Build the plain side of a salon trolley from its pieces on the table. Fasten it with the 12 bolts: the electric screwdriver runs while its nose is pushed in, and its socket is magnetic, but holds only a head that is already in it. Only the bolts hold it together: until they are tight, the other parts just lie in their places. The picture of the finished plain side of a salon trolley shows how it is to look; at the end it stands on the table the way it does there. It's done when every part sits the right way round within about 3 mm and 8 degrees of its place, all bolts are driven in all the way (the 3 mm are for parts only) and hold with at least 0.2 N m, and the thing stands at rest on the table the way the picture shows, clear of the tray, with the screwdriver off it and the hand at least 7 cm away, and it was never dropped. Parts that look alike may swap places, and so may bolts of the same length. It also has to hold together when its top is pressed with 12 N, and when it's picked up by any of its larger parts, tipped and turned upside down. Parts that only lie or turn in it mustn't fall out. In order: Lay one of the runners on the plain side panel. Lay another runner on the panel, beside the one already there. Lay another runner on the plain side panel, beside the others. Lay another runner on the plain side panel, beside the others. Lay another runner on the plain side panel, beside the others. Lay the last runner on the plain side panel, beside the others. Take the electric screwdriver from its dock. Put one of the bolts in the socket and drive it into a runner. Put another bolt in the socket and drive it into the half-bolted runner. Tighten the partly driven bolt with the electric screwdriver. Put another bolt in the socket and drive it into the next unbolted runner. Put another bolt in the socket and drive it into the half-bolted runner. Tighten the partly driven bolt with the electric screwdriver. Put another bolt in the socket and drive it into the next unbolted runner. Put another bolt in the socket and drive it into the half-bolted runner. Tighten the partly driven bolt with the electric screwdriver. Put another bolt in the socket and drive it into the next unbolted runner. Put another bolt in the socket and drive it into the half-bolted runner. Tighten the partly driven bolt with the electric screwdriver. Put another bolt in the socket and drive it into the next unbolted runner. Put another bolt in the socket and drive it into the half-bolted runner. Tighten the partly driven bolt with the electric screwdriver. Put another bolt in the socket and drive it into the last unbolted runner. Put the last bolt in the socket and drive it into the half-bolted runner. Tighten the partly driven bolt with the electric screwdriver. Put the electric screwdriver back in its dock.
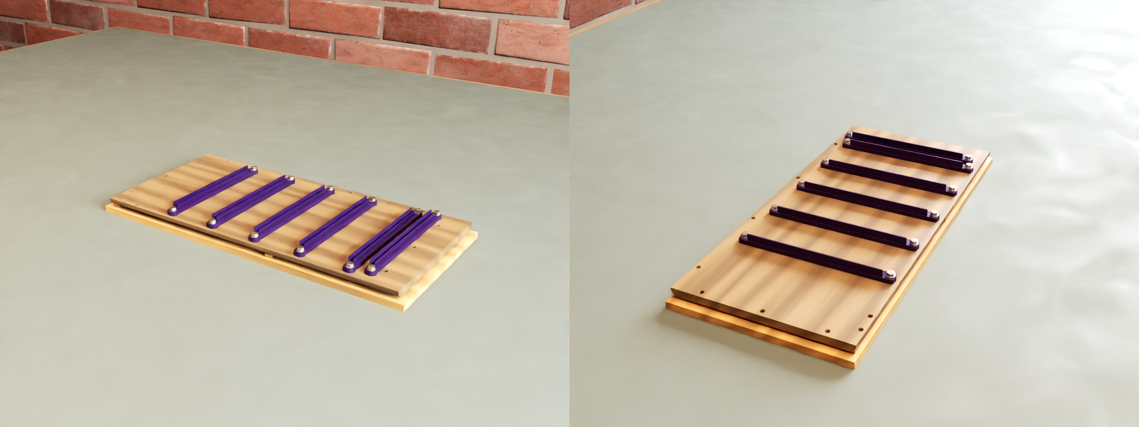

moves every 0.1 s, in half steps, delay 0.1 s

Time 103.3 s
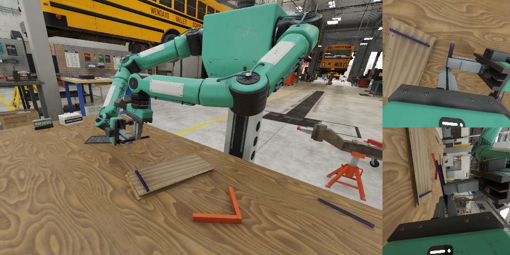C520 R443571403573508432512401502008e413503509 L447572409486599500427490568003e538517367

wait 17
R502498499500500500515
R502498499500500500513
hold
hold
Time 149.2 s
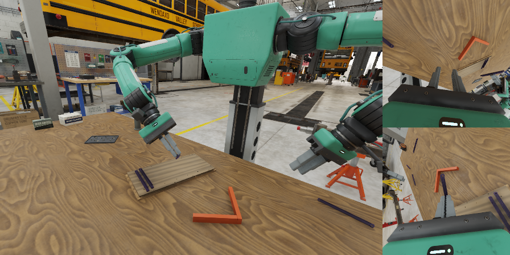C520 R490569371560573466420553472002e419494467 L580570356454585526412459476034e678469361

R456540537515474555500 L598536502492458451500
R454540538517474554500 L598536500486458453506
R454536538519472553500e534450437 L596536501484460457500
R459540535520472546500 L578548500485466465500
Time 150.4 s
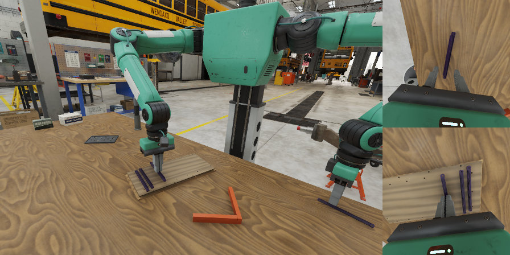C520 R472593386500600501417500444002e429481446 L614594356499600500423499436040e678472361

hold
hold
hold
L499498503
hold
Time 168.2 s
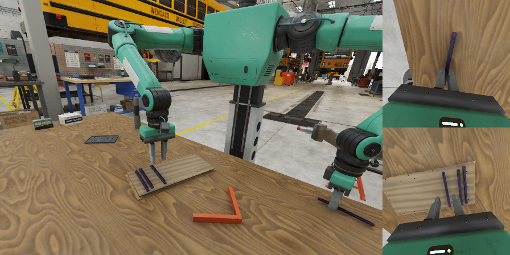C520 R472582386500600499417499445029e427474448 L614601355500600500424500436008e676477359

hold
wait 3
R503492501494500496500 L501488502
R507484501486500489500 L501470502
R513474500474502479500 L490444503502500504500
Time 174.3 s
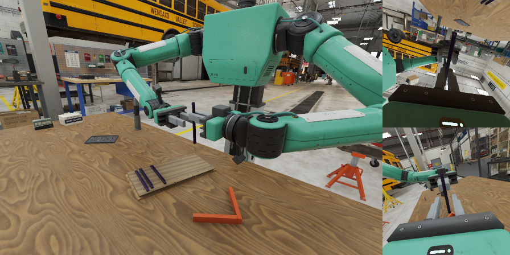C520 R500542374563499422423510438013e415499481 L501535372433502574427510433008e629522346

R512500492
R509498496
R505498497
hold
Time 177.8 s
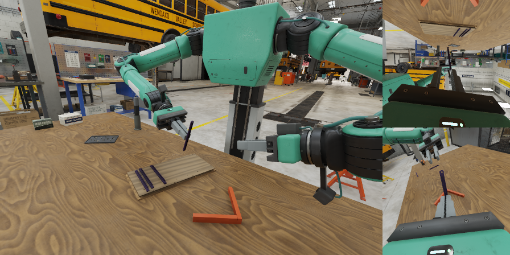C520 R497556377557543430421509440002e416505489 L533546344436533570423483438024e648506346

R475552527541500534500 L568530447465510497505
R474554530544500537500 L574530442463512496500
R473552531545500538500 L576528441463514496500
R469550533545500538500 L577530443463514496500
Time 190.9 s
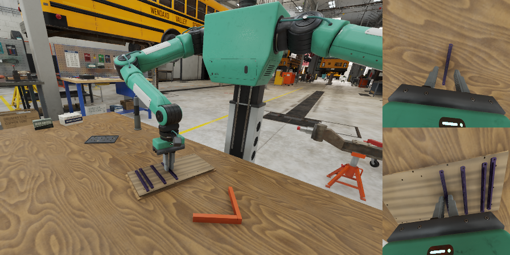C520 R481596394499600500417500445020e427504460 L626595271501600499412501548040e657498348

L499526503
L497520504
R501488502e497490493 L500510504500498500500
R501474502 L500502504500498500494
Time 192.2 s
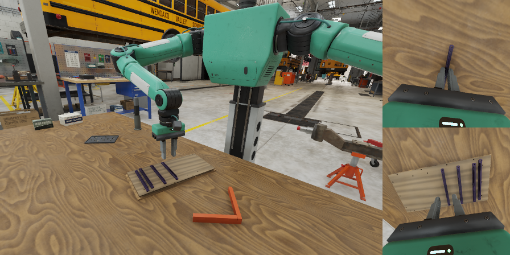C520 R481583394500600500417500445029e423497460 L625600271500600500412500547008e655502348

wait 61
R499498503 L499494503
R487496511 L498478501e500486496
R472494520 L498456501
R451490532 L487434511498498501500
R434488543 L475426527500496500500
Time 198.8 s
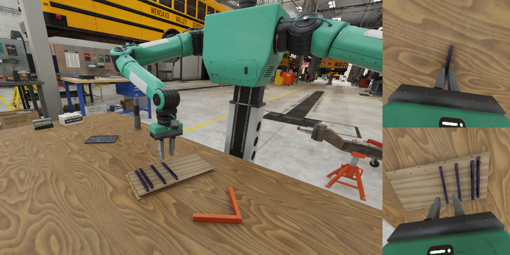C520 R476582396500600500417500445029e420495466 L625595271500600500412500547008e658496348

R426486544 L455444546500490500500
R426488544e472474562 L435476562500486500500
R428488539 L426494569500484500500
R431490535 L428498568500482500500
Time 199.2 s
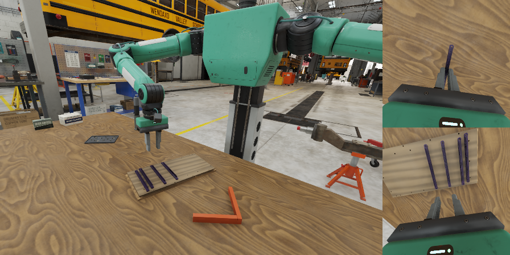C520 R460579406500600500417499445029e413490481 L613585282500600499408501539008e663490350

R448492530 L431498569501484502500
R469492519 L429496569501484502500
R485494510 L429496569500484500500
L430496571502484499500
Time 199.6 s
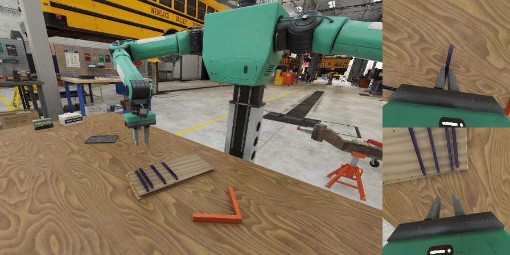C520 R451578411500600500417500445029e411488487 L600585295500600499404500529008e663490350

L430498571501484502500
L429500569501484502500
L430498571500484500500
L431498569500484500500
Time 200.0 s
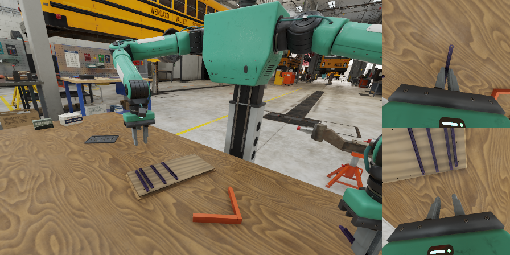C520 R450578411500600500417500445029e411488488 L582585312500600500401500515008e659495349

L429500569500484500500
L429500569500484500500
L429500569500484500500
L426498573500482500500
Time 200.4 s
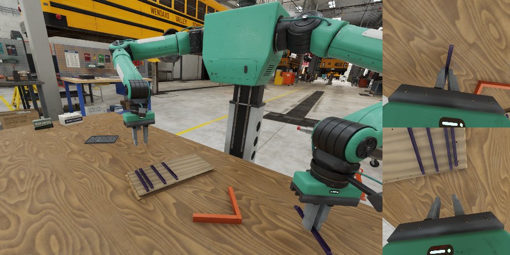C520 R450578411500600500417500445029e411488488 L566586327500600499400500502008e652503347

L428496572502484499500e447542487
L429496569503484501500
L429498569500484500500
L427498570500484500500
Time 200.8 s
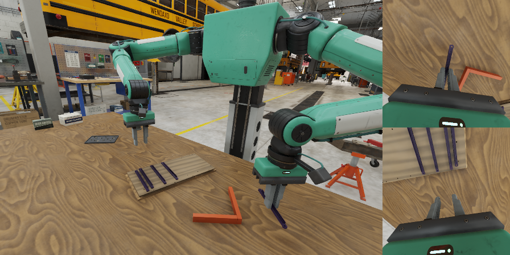C520 R450578411500600500417500445029e411488488 L550585342499600500401499489008e640513346

L429498569500484500500
L429500569500484500500
L429500569500484500500
L432500570500484500500e424542508
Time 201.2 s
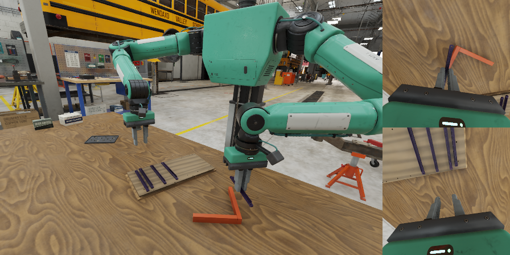C520 R450578411500600500417500445029e411488488 L536586356500600500402500478008e628522346

L434500570499484503500
L434496570499484503500
L433496572500484500500
L429494569500484500500
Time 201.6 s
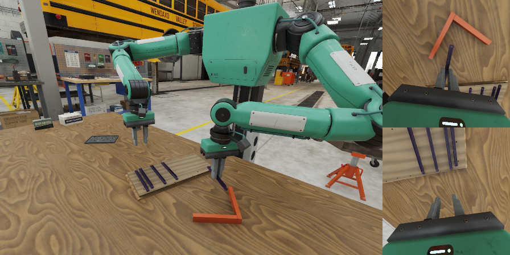C520 R450578411500600500417500445029e411488488 L521586371499600499406499466008e612531349

L429496569500484500500
L431498569500484500500
L431500569500484500500
L432502566501484502500
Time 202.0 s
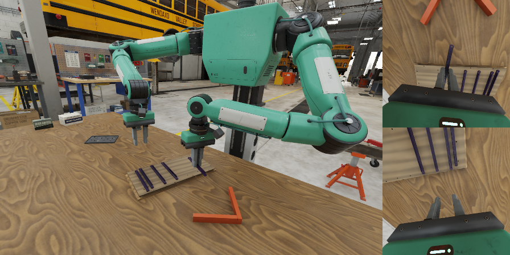C520 R450578411500600500417500445029e411488488 L505585386499600499411499455008e593539357

L441514557501486502500
L452528547500488500500
L474532528e470508521
L494530510
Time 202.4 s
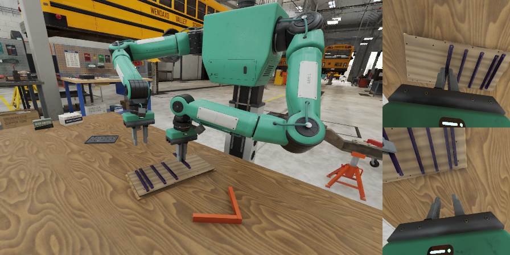C520 R450578411500600500417500445029e411488488 L490590400500600500417499445008e577544367

L502518499
hold
hold
L503498501
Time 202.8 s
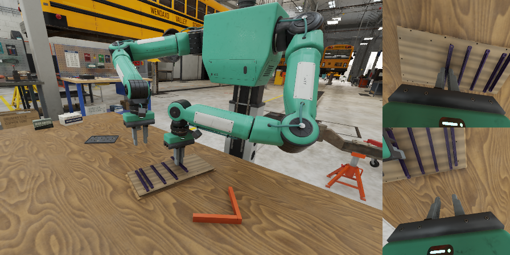C520 R450578411500600500417500445029e411488488 L490593400499600499417499445008e577544367

hold
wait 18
L503502501
L506510499
L508516498502500499500
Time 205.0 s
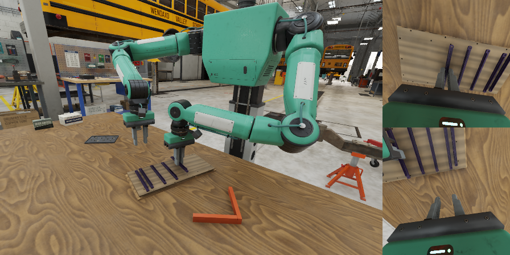C520 R450578411500600500417500445029e411488488 L490594400499600499417499445008e578545367

L505514497
L502508499
hold
hold
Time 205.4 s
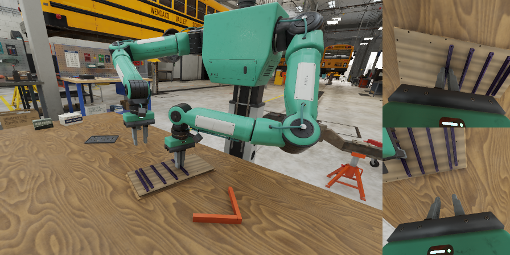C520 R450578411500600500417500445029e411488488 L491597400500600500417500445008e578545368

hold
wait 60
L503498501500500500514
hold
hold
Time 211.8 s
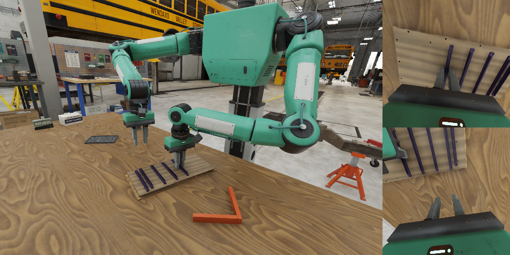C520 R450578411500600500417500445029e411488488 L491597400500600500417500445022e578545368

hold
hold
L503490501
L503474501
L507450497500502500500
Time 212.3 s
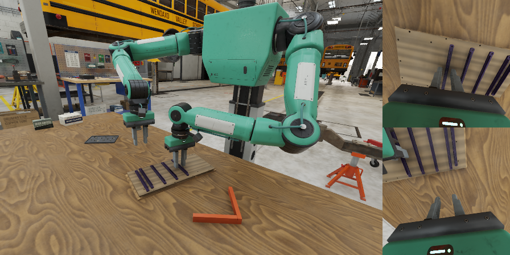C520 R450578411500600500417500445029e411488488 L491594400500600500417500445022e578545367

L515428490500506500508
L539440479500516500500
L569470465500530500500
L587492459500538500500
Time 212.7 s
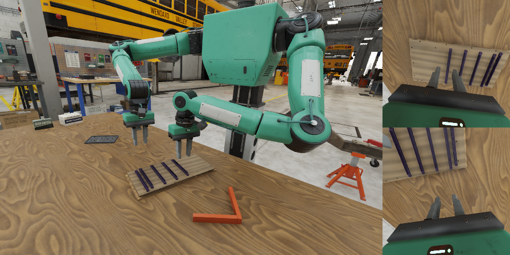C520 R450578411500600500417500445029e411488488 L499583395500600500410500456030e585540360

L590498457500540500500
L589500459500538500500
L587500460500538500500
L587498459500538500500
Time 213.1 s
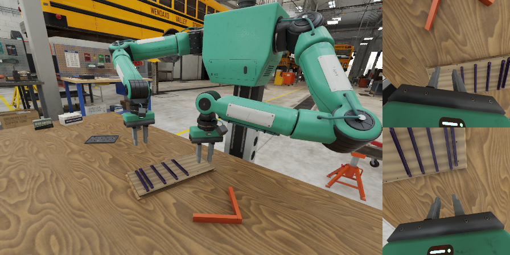C520 R450578411500600500417500445029e411488488 L516583387499600500402499481030e600535353

L588498458500538500500
L588500458500538500500
L588500456500538500500
L588500456500538500500e586438485
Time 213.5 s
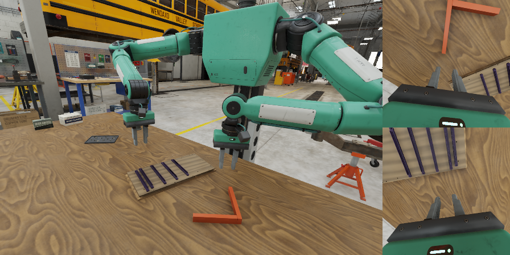C520 R450578411500600500417500445029e411488488 L535583377499600500401499510030e621525347

L588500458500540500500
L588498458500540500500
L587498460499538498504
L587498459499538498500
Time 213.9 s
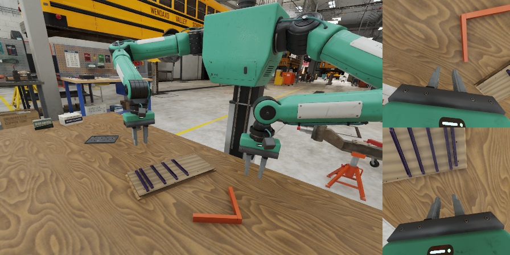C520 R450578411500600500417500445029e411488488 L555583367499600500408499540030e641511345

L587498459500538500500
L588496458500538500500
L590494457500538500500
L588496458500538500500
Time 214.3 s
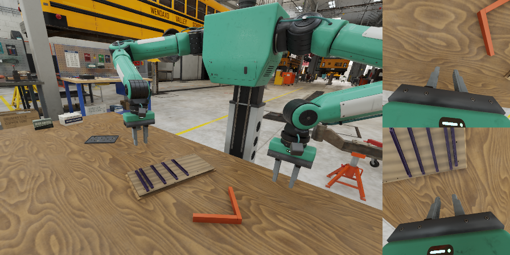C520 R450578411500600500417500445029e411488488 L574582358500600500424500565034e659496349

L585496459500540500500
L585498459500540500500
L587500460500538500500
L587500460500538500500
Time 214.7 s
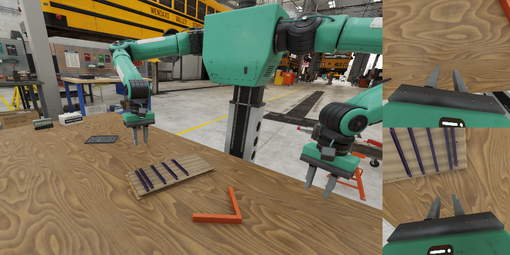C520 R450578411500600500417500445029e411488488 L596582347500600501449499586034e674478357

L585498459500538500500
L586496461500540500500
L587496463498540501506
L587496460497538499500
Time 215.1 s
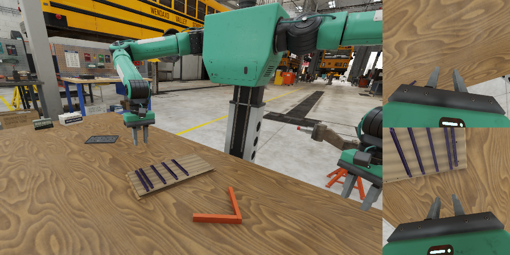C520 R450578411500600500417500445029e411488488 L615582338500600501477499597040e680466364

L587496460499538498500
L587496459500540500500
L587498459500540500500e511480519
Re500494496 L587498460500540500500
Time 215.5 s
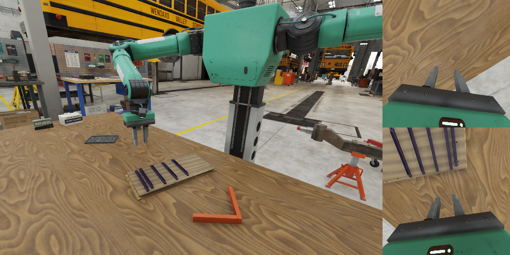C520 R450578411500600500417500445029e411488488 L635582328500600501507499600040e683459368

L585496459500538500500
L586496457497538499500
L584500458499540498500e505504506
L566522466500532500500
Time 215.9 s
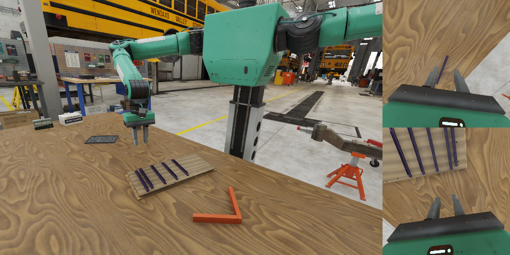C520 R450578411500600500417500445029e411487487 L654582318501600500536499593040e684456370

L539556479500520500500
L518564491499510498500
L506546499
L500524504
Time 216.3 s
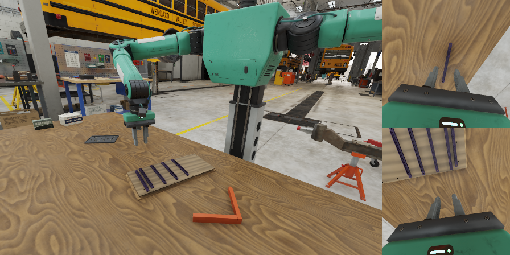C520 R450578411500600500417500445029e411487487 L659594315501600501544499590040e681464365

hold
hold
hold
hold
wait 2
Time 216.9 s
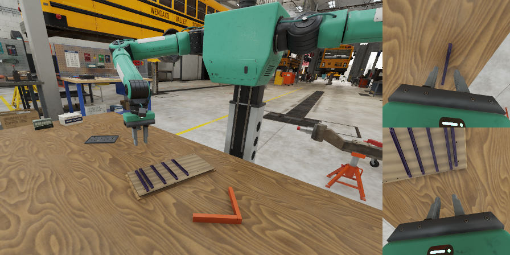C520 R450578411500600500417500445029e411487487 L659595315501600500544499590040e681465365

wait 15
L498508501
L498522501499502503478
L499524503
L502518504
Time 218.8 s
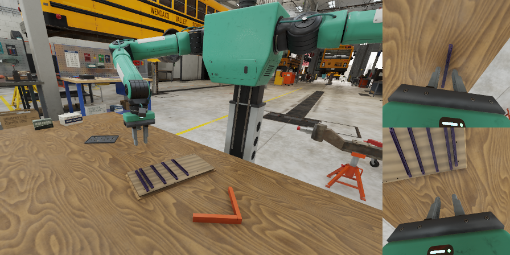C520 R450578411500600500417500445029e411487487 L659598315500600500545500589020e680467364

L500508504
hold
hold
hold
L500498500500500500494
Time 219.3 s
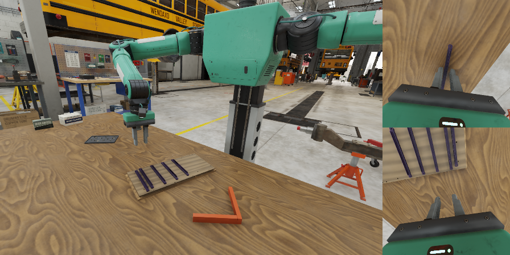C520 R450578411500600500417500445029e411487487 L659600315500600500545500589018e680468363

hold
hold
hold
L499496503499500498496
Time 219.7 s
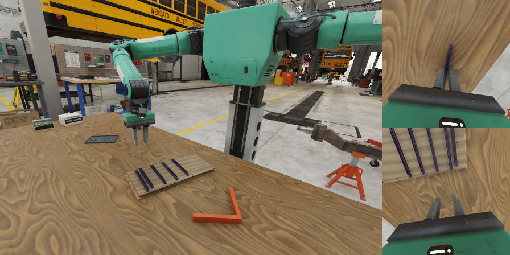C520 R450578411500600500417500445029e411487487 L659600315500600500545500589012e679468363

hold
hold
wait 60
L501492502
L499474503
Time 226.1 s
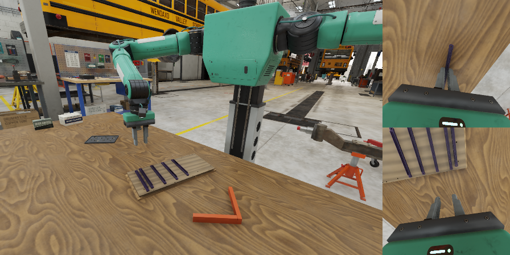C520 R450578411500600500417500445029e411487487 L659600315501600500545500589008e679468363

L495452504
L485432511
L470428521501502502500
L444454536501506502500
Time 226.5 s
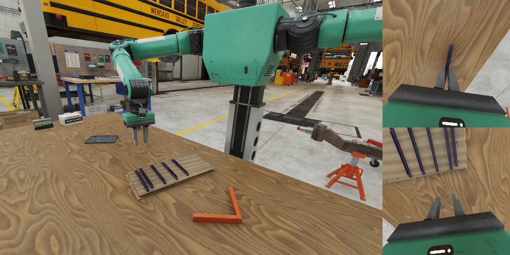C520 R450578411500600500417500445029e411487487 L658591316501600500545500589008e682462366

L422482546500508500500
L415498550500508500500
L414502548500508500500
L415500550500508500500
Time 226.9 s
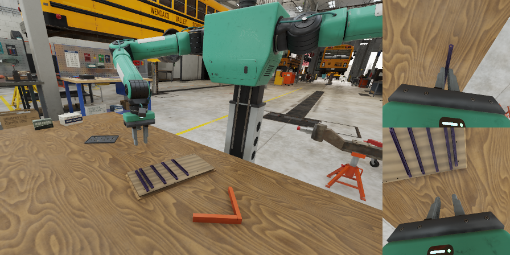C520 R450578411500600500417500445029e411487487 L640585326500600500550500586008e682460367

L415496550500508500500
L416496551500508500500
L413498550501508502500
L416500551501508502500
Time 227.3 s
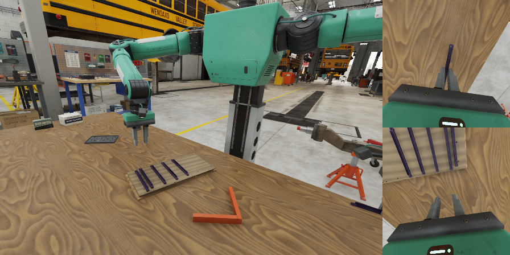C520 R450578411500600500417500445029e411487487 L623585335500600500555500583008e681463365

L417500553500508500500
L416498551500508500500
L416498551500508500500
L415498554500508500500
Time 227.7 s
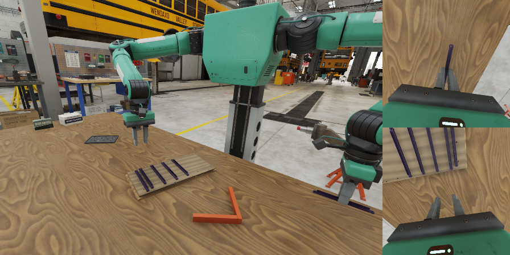C520 R450578411500600500417500445029e411487487 L605586346500600500560500580008e677473360

L415496554500508500500
L417496553500508500500e450562466
L418496550500508500500
L417496549500508500500
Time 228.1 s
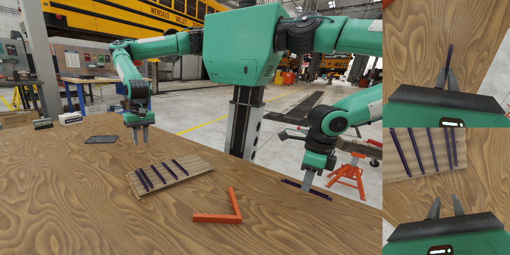C520 R450578411500600500417500445029e411487487 L586585358500600500565500576008e668487353

L417496549501508502500
L417498549501508502500
L417498549500508500500
L415498550500508500500
